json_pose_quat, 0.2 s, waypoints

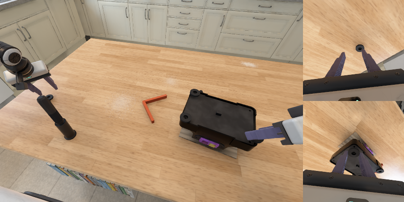R 443 -225 169, 36 21 -91, -50 87 0, 39. L 510 625 85, 32 25 -91, -71 70 -6, 58. Base. Head 15 47. Camera 147 21 549, 66 18 -73, 26 -97 0
{"right": {"position": [0.443, -0.225, 0.169], "rotation": [0.207, -0.252, 0.944, 0.057], "gripper": 0.039}, "left": {"position": [0.510, 0.625, 0.085], "rotation": [0.200, -0.385, 0.900, 0.053], "gripper": 0.058}, "base": [0.000, 0.000, 0.000], "head": [0.261, 0.821]}

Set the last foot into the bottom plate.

{"right": {"gripper": 0.029}, "left": {"position": [0.508, 0.654, 0.066], "rotation": [0.200, -0.372, 0.903, 0.080]}}
